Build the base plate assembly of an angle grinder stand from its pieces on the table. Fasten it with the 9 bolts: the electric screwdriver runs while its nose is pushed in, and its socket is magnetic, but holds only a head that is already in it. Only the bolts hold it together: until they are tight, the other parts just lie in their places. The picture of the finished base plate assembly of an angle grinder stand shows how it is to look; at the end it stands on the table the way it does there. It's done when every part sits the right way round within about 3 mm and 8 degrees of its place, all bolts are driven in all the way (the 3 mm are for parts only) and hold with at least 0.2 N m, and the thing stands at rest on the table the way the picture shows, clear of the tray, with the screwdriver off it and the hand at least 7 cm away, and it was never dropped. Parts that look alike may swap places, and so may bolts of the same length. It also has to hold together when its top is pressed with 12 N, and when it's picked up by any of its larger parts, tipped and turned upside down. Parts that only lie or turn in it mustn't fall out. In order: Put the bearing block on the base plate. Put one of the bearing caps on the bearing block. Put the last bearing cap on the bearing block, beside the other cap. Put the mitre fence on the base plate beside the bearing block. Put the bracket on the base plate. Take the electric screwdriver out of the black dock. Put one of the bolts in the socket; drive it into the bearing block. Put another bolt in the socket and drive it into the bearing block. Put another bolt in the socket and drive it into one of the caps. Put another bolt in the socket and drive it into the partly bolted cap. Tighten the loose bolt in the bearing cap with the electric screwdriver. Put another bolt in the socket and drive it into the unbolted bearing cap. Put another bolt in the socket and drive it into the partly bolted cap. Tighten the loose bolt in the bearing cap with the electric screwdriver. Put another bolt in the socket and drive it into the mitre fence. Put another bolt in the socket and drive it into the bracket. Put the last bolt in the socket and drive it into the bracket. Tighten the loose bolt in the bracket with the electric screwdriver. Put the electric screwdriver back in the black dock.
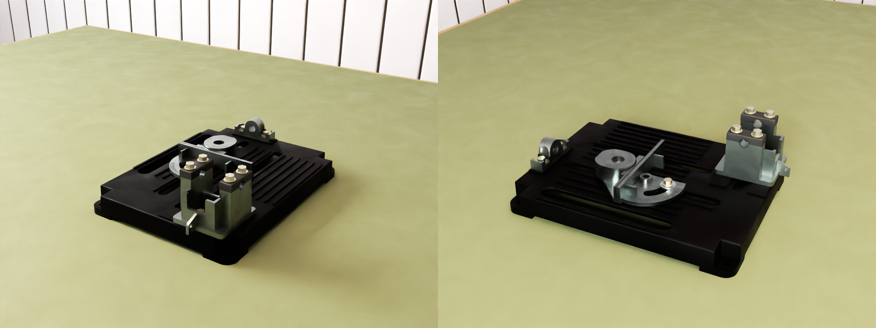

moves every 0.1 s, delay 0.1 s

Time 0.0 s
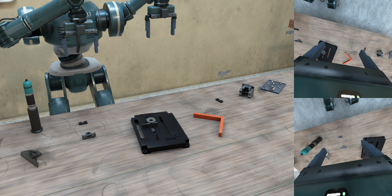C527 R433590529499600499593501538110e366567519 L513581567500600500594500535110e522532642

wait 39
R500499500 L500499500
R500494500 L500494500e500494500
R500486500e500485500 L500486500e500485500
R500479500e500478500 L500479500e500478500
R500477500e500477500 L500477500e500476500
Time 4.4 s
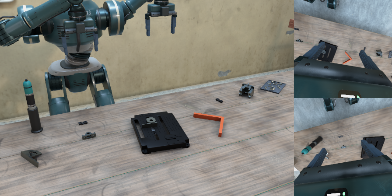C527 R433585529499600499593501538110e366562519 L513577567500600500594500535110e522526642

R500480500 L500480500e500479500
R500487500 L500487500
hold
hold
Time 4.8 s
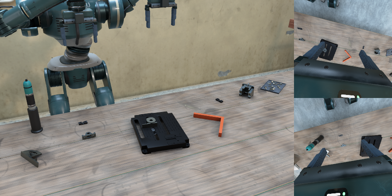C527 R433579529499600499593501538110e366556519 L513570567500600500594500535110e522521642

hold
hold
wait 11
L499499499498501500500
L498497498497502500500e500498504
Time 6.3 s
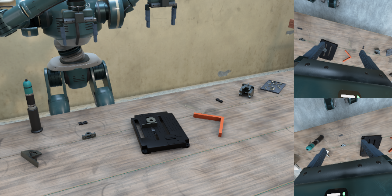C527 R433578529499600499593501538110e366556519 L513570567500600500594500535110e522521643

L498496497495503500500
L498495495494504500500e498496507
L497493494492505501500e496496509
L496491494491506500500e496496511
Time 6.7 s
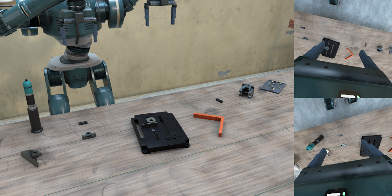C527 R433578529499600499593501538110e366556519 L512568566499600492595503530110e522519645

L495490493489507500500e496498513
L495488492488507500500e496498514
L494485491486508499500e495499516
L493483491485509499500e495499518
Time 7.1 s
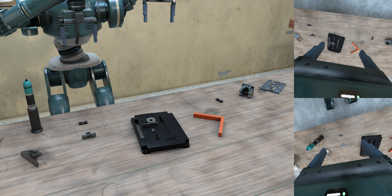C527 R433578529499600499593501538110e366556518 L511564563498598478597507521110e520519650

L493481491483510498500e494500519
L493478490481510497500e494501521
L495475489479510495500e495504522
L498472488477510493500e496507523
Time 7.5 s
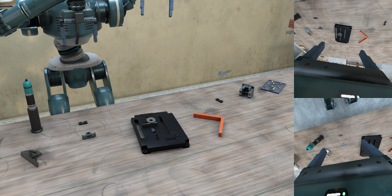C527 R433578529499600499593501538110e366556519 L507555559496588452600507503110e518519660

L504469487474510490500e498511524
L514466485471509486500e501517524
L523464484468507482500e505523521
L528466484469505480500
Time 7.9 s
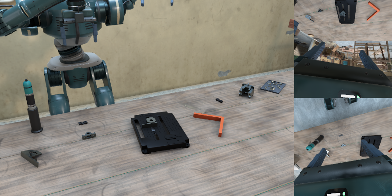C527 R433578529499600499593501538110e366556518 L510544554499567426599492491110e517523667

L528469485471503479500
L525473487474503478500
L519475489476503478500e512527501
L513476491478504478500
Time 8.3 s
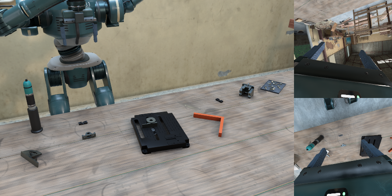C527 R433578529499600499593501538110e366556518 L522530547508525403589455496110e523538672

L506478493478505477500
L499479495478506475500
L491480497478507474500e511527493
L484480500478508471500
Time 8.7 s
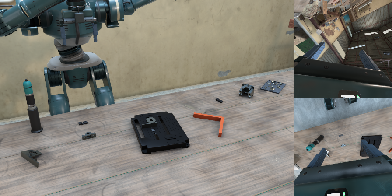C527 R433578529499600499593501538110e366556519 L524521544503490400569428509110e528549670

L477482502478509468500
L471485505478509466500
L465490507478509463500
L460496510477509460500
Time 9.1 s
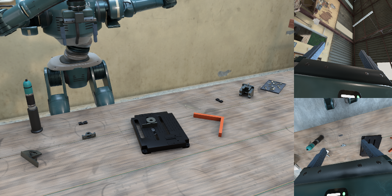C527 R433578528499600499593501538110e366556518 L516515545482466408537411526110e531557666

L456504511477509458500
L453512511476510456500e507520479
L453522510477510455500e507515477
L454531509478511455500e506510477
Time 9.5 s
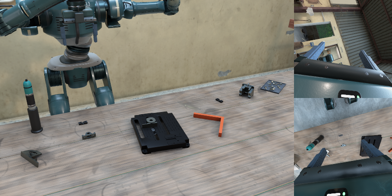C527 R433578529499600499593501538110e366555518 L499515549446459426488417555110e534565659

Re501504501 L456540509479512454500e506507476
L462547508480514455500e505503476
L468554507481515453500
L476557505484516455500e503496475
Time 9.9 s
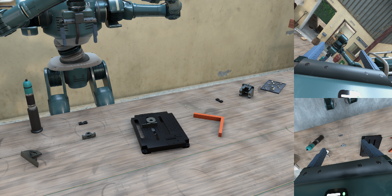C527 R433578528499600499593501538110e366555518 L479533553413490451457465583110e536569647

Re500503500 L486559504487516458500e503494477
L496556503489516459500e502491478
L505553502491516460500e501492478
L512548501493516462500e500488479
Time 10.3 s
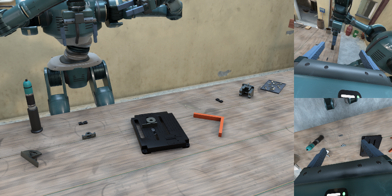C527 R433578528499600499593501538110e366555518 L474556554412537470470507595110e537566638

Re501503501 L518545502495515464500
L524539501498514466500e499488483
Re502504501 L529531500499513467500
L531522501500512469500e498481488
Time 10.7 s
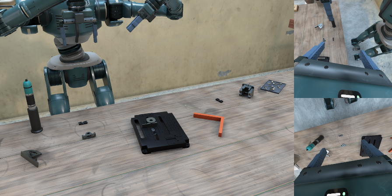C527 R433579529499600499593501538110e366556518 L480573554433572482496521598110e537564632

L530519502502510472500
L531510501502509475500e497483491
L529508502503508478500
L527504502503506480500
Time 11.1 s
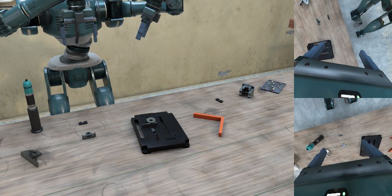C527 R433578529499600499593501538110e366556518 L493580555465593491520517596110e536557627

L523501502503505483500e498489494
L520500502503503486500
L516498501503503488500
L513498501502502491500
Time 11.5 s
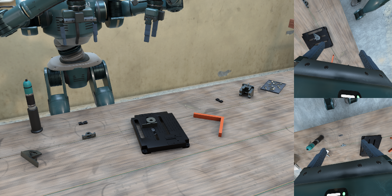C527 R433578529499600499593501538110e366556518 L503581556489599497530506595110e535553624

L509498501501501494500
L505499501501500496500
hold
hold
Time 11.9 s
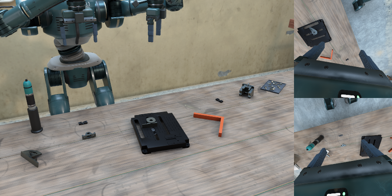C527 R433578529499600499593501538110e366556518 L507581556500600500533500595110e534552623

hold
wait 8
B502502500
B504507500
B508512500
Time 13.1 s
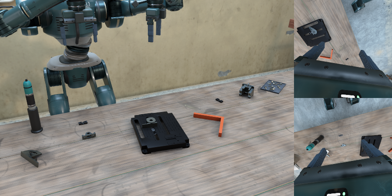C527 R433578528499600499593501538110e366556518 L507581556500600500532500595110e535552622

B511517500
B515521500
B517525500
B519528500
